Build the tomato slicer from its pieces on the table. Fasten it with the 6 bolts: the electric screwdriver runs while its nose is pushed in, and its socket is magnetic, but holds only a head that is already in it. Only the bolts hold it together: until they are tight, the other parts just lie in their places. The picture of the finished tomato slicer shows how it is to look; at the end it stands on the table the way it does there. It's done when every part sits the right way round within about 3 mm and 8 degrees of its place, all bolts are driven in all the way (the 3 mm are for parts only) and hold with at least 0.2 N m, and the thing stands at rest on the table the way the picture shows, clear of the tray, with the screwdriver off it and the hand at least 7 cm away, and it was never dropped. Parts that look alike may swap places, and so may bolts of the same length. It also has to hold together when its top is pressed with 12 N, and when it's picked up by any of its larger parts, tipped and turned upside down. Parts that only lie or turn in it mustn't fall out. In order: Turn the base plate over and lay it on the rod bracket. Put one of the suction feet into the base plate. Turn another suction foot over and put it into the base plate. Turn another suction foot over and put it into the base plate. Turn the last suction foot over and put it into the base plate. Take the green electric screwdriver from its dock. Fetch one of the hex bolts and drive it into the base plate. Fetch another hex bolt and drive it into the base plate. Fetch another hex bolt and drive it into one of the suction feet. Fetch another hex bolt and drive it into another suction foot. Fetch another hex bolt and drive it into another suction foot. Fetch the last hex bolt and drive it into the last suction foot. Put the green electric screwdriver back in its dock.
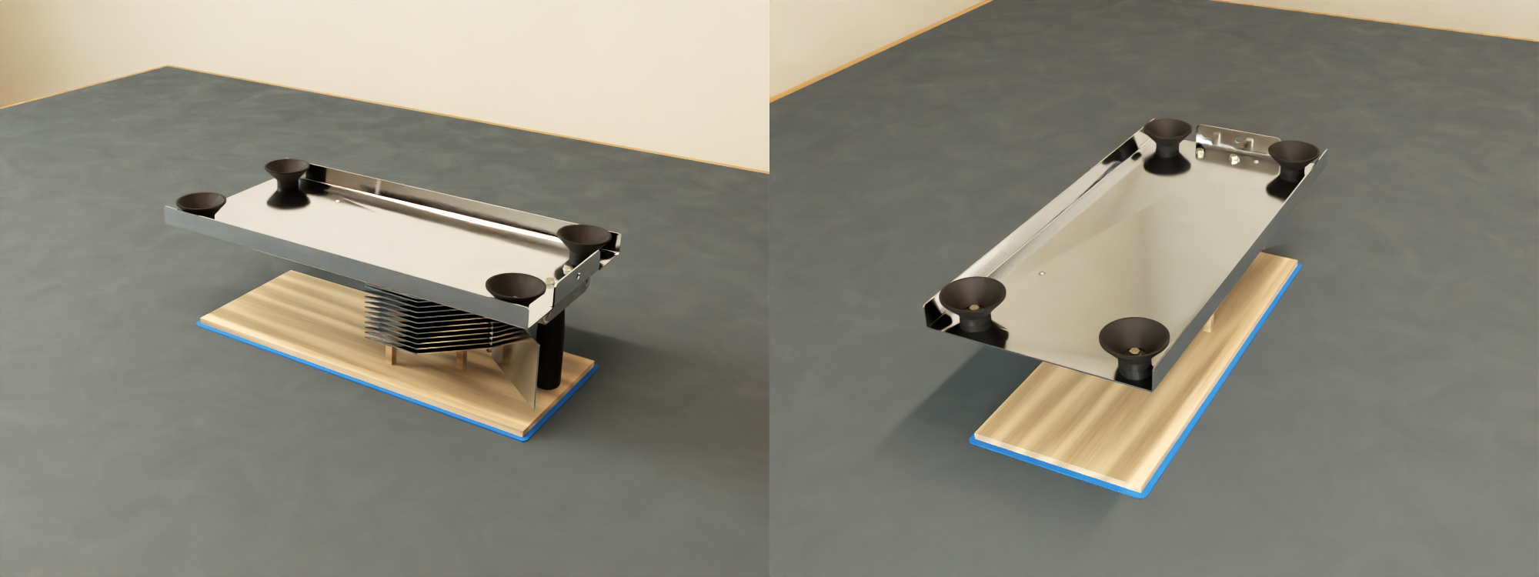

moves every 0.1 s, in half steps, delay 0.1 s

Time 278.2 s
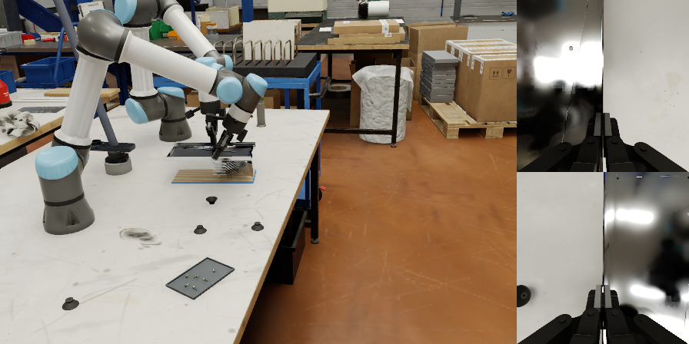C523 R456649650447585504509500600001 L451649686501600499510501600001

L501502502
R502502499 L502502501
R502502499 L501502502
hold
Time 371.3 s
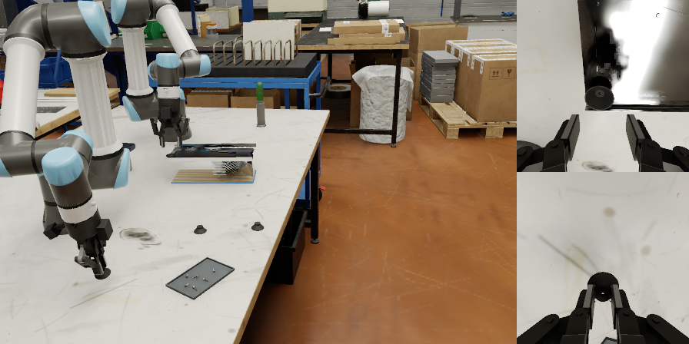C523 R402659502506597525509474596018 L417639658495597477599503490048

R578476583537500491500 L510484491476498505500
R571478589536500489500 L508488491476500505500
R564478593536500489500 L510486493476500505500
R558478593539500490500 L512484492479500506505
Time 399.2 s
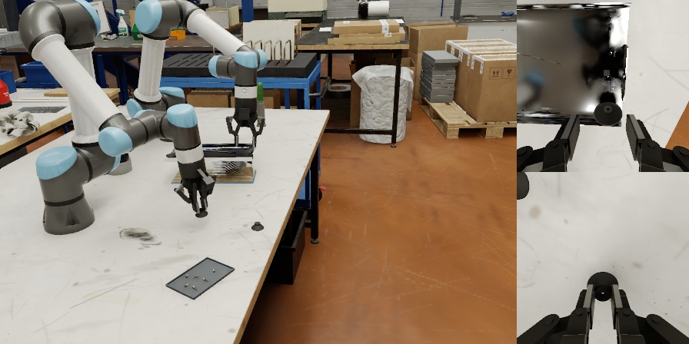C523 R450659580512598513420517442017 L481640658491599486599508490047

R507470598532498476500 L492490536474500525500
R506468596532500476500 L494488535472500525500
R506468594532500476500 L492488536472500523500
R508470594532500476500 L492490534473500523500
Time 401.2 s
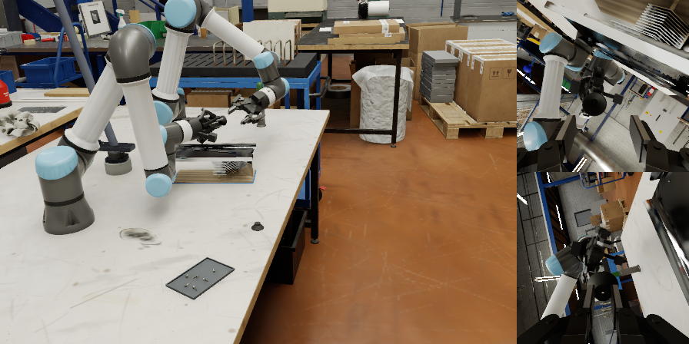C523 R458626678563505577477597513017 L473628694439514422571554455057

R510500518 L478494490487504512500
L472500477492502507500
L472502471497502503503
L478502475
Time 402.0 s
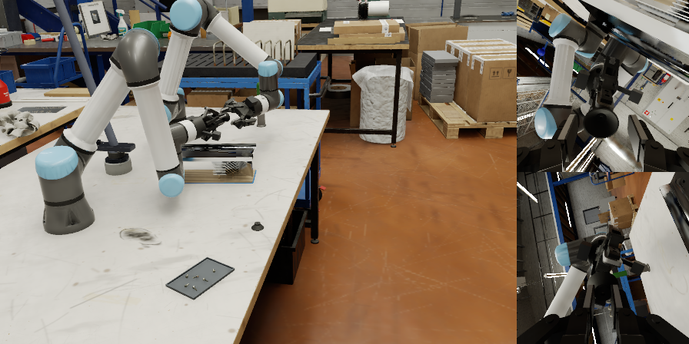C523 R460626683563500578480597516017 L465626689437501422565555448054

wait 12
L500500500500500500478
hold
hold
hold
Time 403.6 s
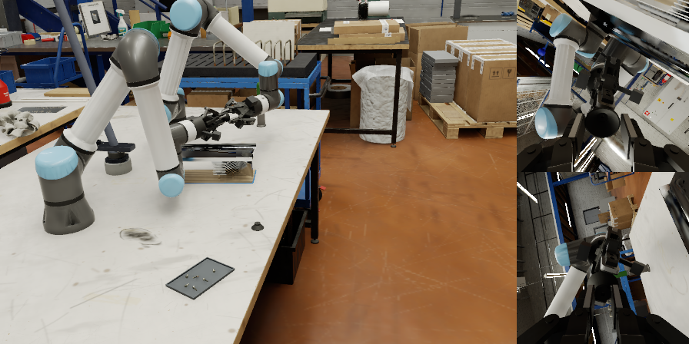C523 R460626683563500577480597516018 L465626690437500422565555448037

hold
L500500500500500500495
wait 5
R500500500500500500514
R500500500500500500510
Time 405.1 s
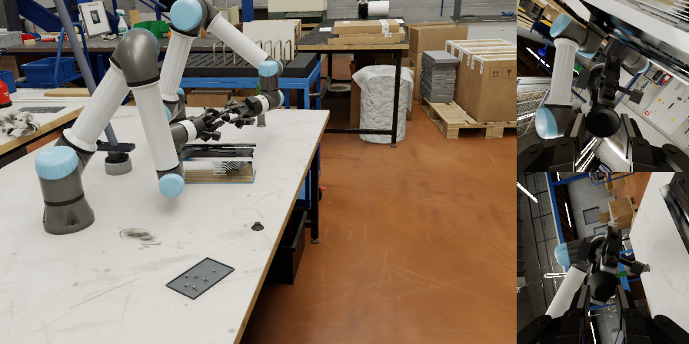C523 R460626683563500578480597516028 L465626690437501422565555448037

R481506451499504509504 L503504522512500490500
R496512432495510518500 L482506510522500483500
R513516425493516525497 L465508496527500477500
R523520426492520530500 L460508491530498474500
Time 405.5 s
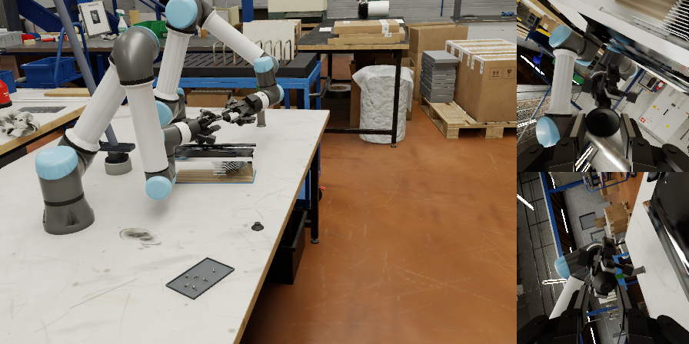C523 R458628671567508574472595515031 L464628693437514423569555453037

R526522427493520531500 L458508492532498474500
R524522428493520531500 L458508492532498474500
R522522428491520532503 L456510493532498474500
R522522428491520532500 L456508493530498474500
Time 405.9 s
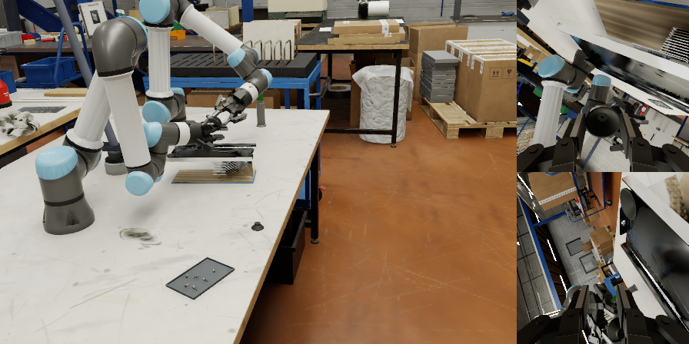C523 R463633655573527563454587516030 L455630691443541429579550465037

R522522428491520532500 L458508492530500474500
R523524426492520534500 L456508493530500474500
R523524426490522535500 L456510494530500474500
R524522428489520533500 L458510494528498475500
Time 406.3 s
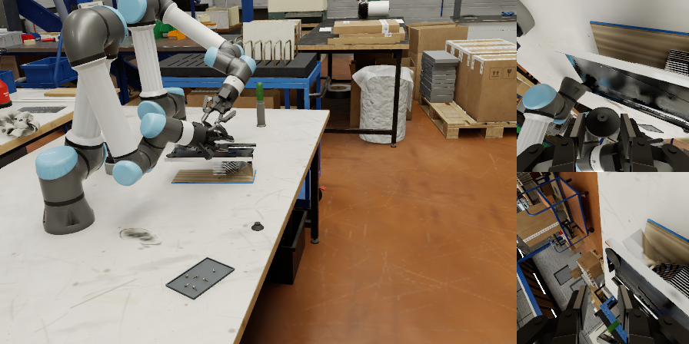C523 R469638639572547551437575520033 L445632689453565441588541475037

R522520428491520532503 L456510494530500476500
R520520427491522532500 L456508494530500476500
R520520427489522533504 L458508494528500475500
R522518427489520533500 L458508494528500475500
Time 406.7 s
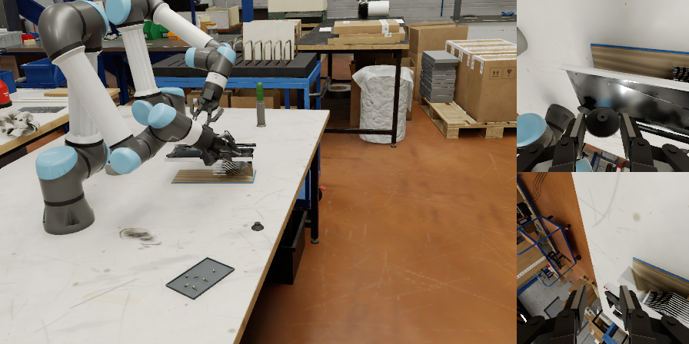C523 R473643624565566537425560526037 L436634688466584458594530484037

R522518427491520532500 L456508494530500476500
R522518427491520532500 L456508494530500476500
R522520427491520532503 L458508494528500477500
R522520428491520532500 L460506491528500477500
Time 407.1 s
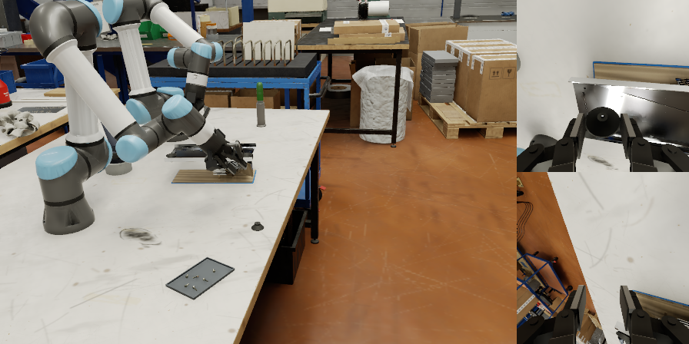C523 R478647608552582525416543535040 L427636686483596478598515489037

R523520432491520532500 L462508493527500477500
R523520432488520531500 L465516494523500480500
R523522432490520530500 L474524496517500487500
R523522430491520532500 L485532498510500493500
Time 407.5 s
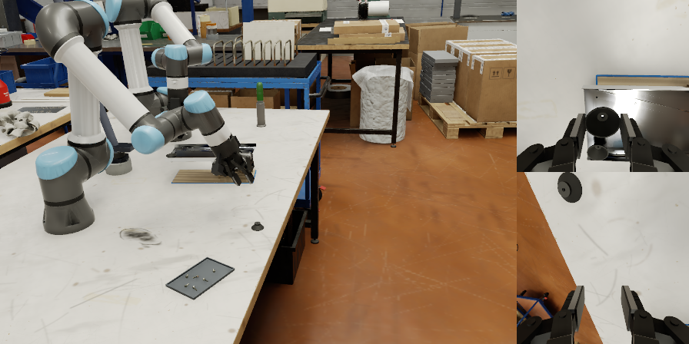C523 R483652593534593513414525545040 L419639685498600496600501491037

R522522428491520532504 L496530499
R522520428490520530500 L498518501
R519522432492520528500 L500504500500500500500
R517528438492518528500
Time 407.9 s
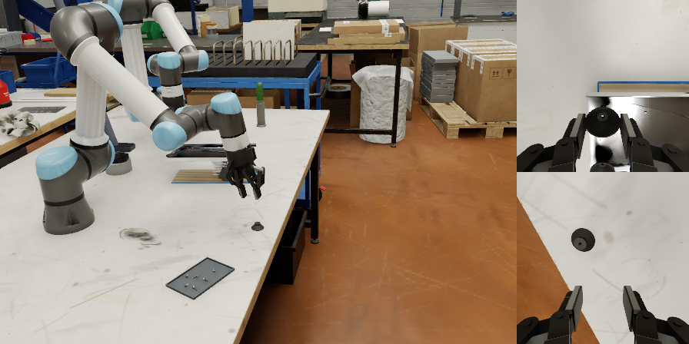C523 R487657577513599504418508557044 L418643685500600499600500491037

R513532454494512521500 L500500500
R511536474497506511500
R507534488497504505500
R501518498498502501500
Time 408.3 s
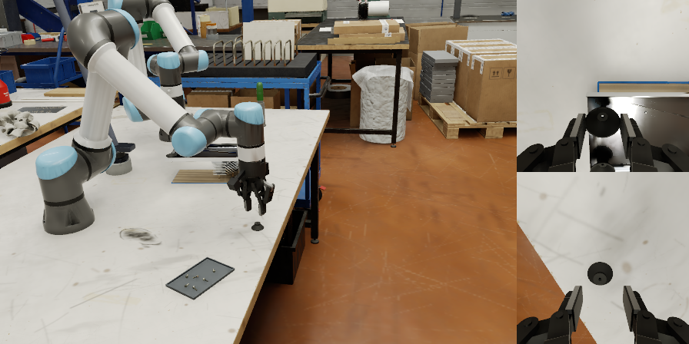C523 R490664568500600501422499563044 L418643685500600499600500491037

R500504500
hold
hold
hold
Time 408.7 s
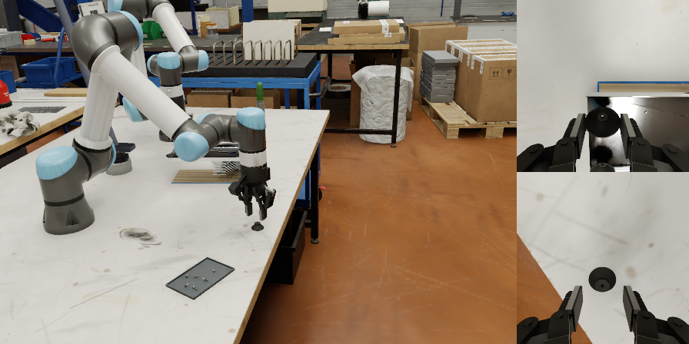C523 R490665568500600500423500563044 L418643685500600499600500491037

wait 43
R501504502500500500480 L500504500
R505514503 L498512501
R505522503 L498518501
R502522501 L500520500
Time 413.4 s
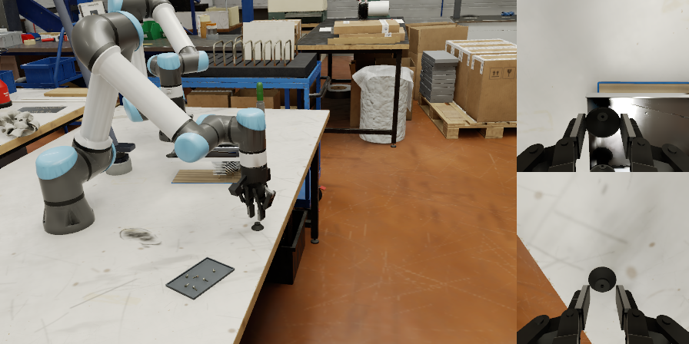C523 R490667568500600500423500563024 L418645685500600499600500491037

R500518500 L500516500
R500512500 L500510500
L500506500
L500504500
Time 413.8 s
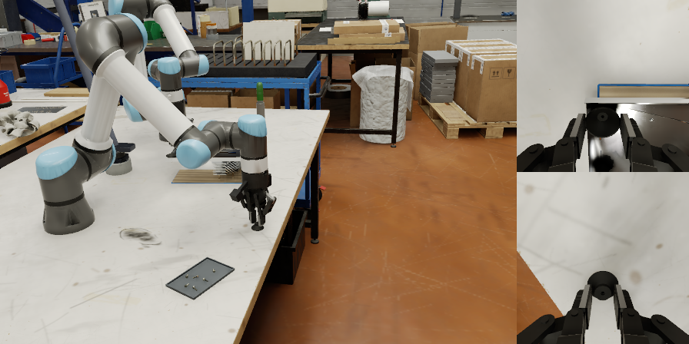C523 R491671569500600500423500563024 L418648685500600499600500491037

R502500499 L500504500
hold
hold
hold
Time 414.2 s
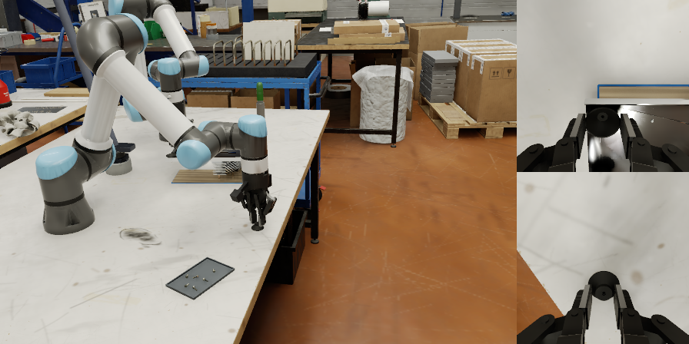C523 R491671569500600500423500563024 L418648685500600499600499491037

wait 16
R500500500500500500489 L500502500500500500514
L500502500500500500509
hold
hold
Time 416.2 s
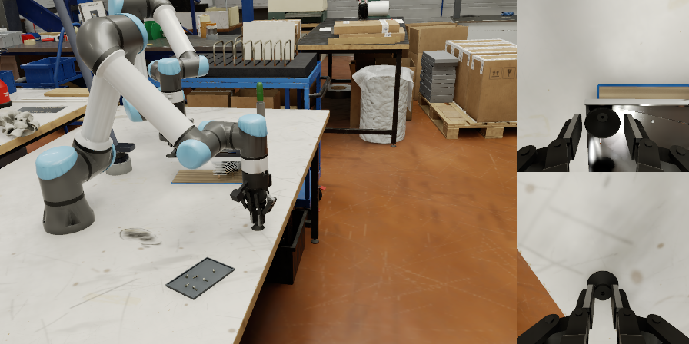C523 R491670569500600500423500563018 L418649685500600499600499491046

hold
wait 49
R499488502 L500490500
R496462507504500501500 L504476499498500499500
R489446518515500502500 L509466495493500498500
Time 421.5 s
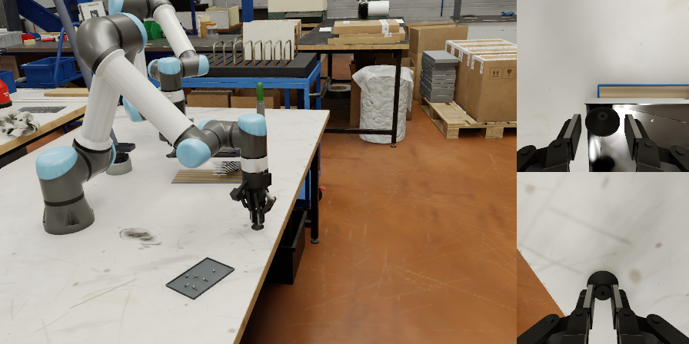C523 R490667569500600501423499563018 L418646685501600498600499491046

R479452536527500506500 L512466492489500497500
R475466547536500508500 L515470489482500497504
R476472551540500509500 L521474485478502496500
R477474549540500509500 L523480485478500496500
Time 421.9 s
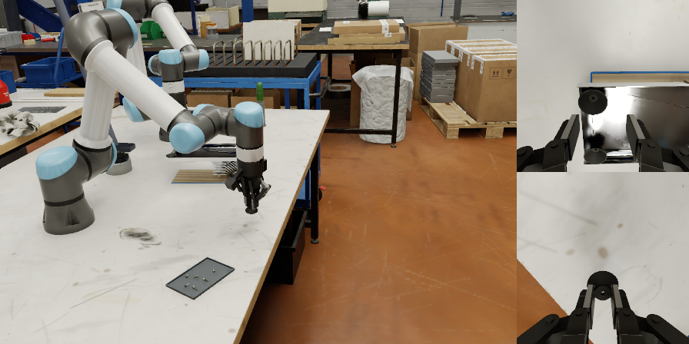C523 R486659578496597524423482561018 L422640682503599486599496491050

R475476549540500509500 L522482483475500495500
R475478549540500509500 L522486483474500496500
R476478551542500508500 L524486482474500496500
R476478551542500508500 L524486482475500495503
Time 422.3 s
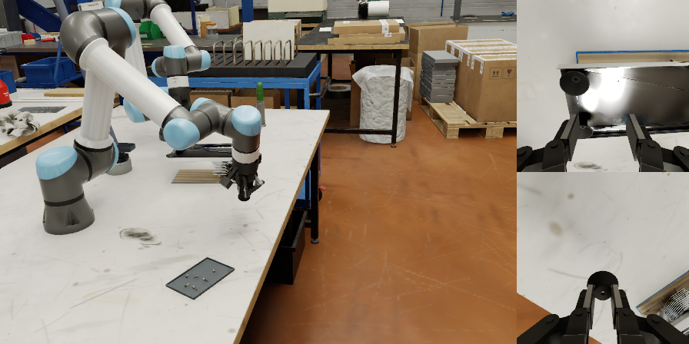C523 R480654589490586550425461553018 L427636678506595468599491492050

R474476552540500509500 L524486482475500495500
R472476552540500509500 L524486482473500494500
R474474552542500508500 L524484482473500494497
R475476549542500508500 L524484482474500496500
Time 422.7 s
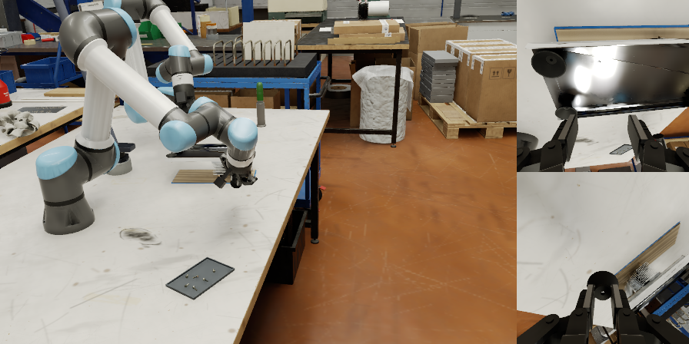C523 R474649600486567573427443539018 L432633675510587451599485494051

R475476549540498509500 L524486482474500496500
R475476549540498509500 L524488484475500495500
R475476549540500509500 L524488484475500495500
R477476549540500509500 L524488484474500496500
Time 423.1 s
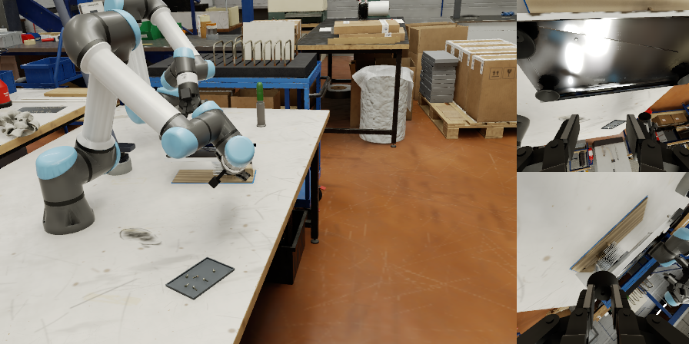C523 R469643611483543588431431520018 L437629671513576436598481497050

R475476549542500508500 L522486483474500496505
R475474549542500508500 L522486483474500496500
R475474547540500509500 L524484482474500496500
R475474547540500509500 L524486482474500496500
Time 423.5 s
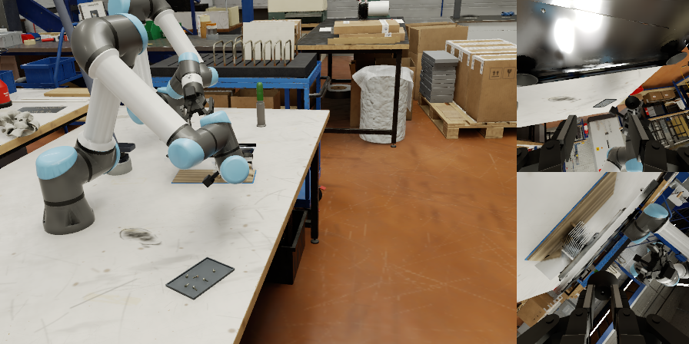C523 R464639621481519596434425502018 L441626668515563424597478501055

R475474547542500508500 L526486482474500496500
R475474547542498508500 L524488482474500496500
R475476547540498509500 L524488482475500495503
R475478547540500507500 L521490479478500496503
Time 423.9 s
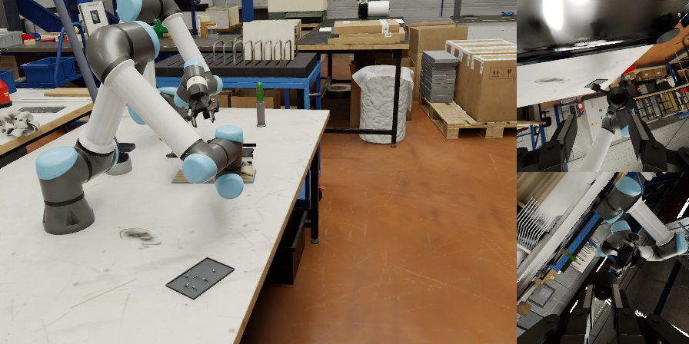C523 R458632632481486597439424477018 L447623664518546413596474506057

R475478549537500505500 L520494475480500498497
R480480546529500506500 L517498474482500497500
R487482540516500504500 L514502471487502498500
R494488527507500502500 L510508470494502500506
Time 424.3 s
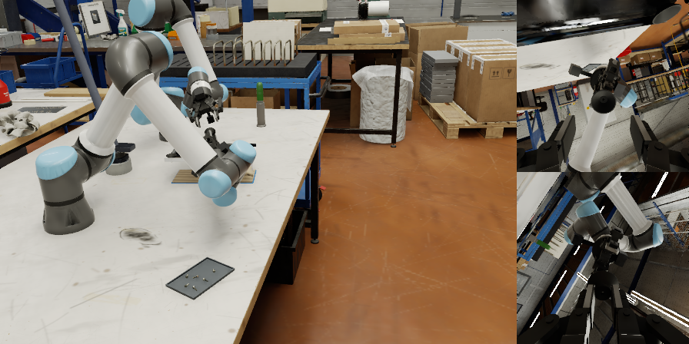C523 R454628642482467593441428463018 L450622659518535408596473508058

R498494513 L510510470496500501500
L508512472
L507510475500500500515
L503506482
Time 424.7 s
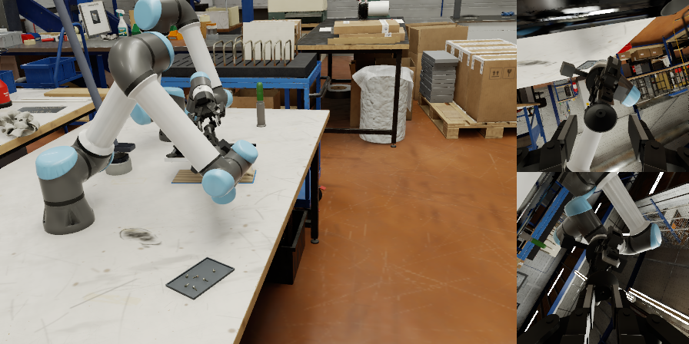C523 R453627644482466592442428462018 L452624653518534408596473509055

L501504491500500500490
hold
hold
hold
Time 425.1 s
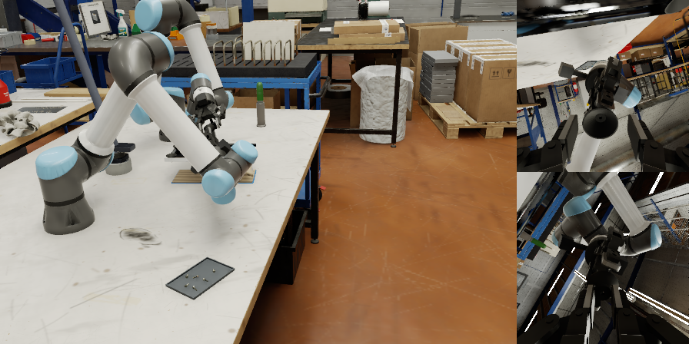C523 R453627644482466592442428462018 L452624651518534408596473509055

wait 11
L500500500500500500496
L498500499
L497500497500500500493
L497500497
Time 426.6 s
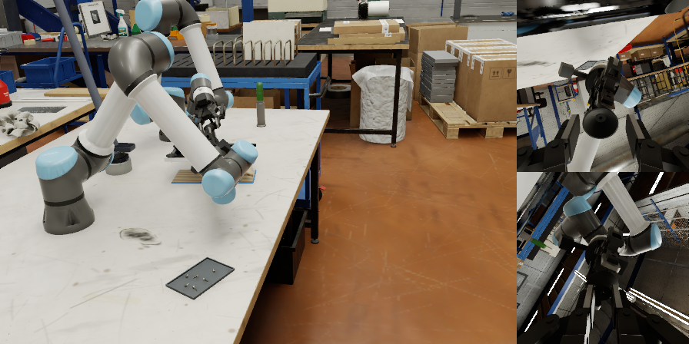C523 R453627644482466592442428462018 L452624651518534408596473509050

hold
hold
L500500500500500500487
hold
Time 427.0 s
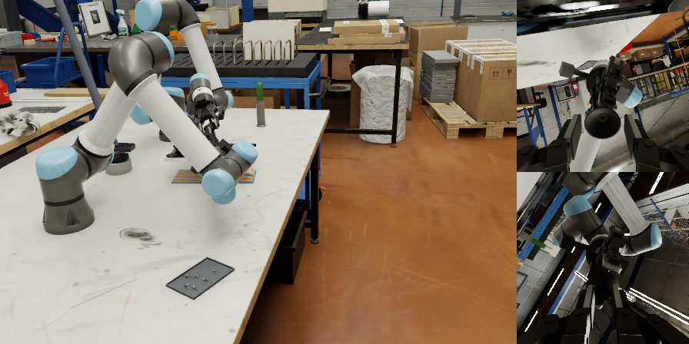C523 R453627644482466592442428462018 L452624651518534408596473509046

hold
hold
L500500500500500500495
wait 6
R500500500500498500515
R500500500500498500510
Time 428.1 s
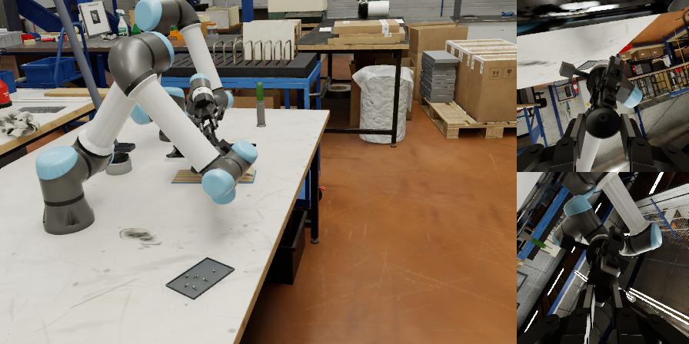C523 R453627644482466592442428462019 L452624651518534408596473509037

R500500500500500500500
hold
R500500500
hold
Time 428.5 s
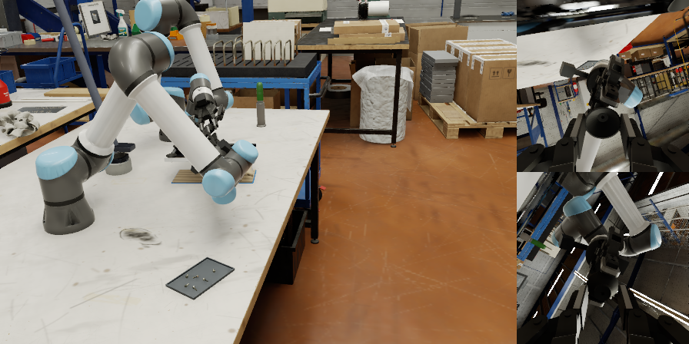C523 R453627644482466592442428462030 L452624651518534408596473509037

hold
hold
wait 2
R502504487 L500498513502500499500
R507514462499502504500 L500492534506500500500
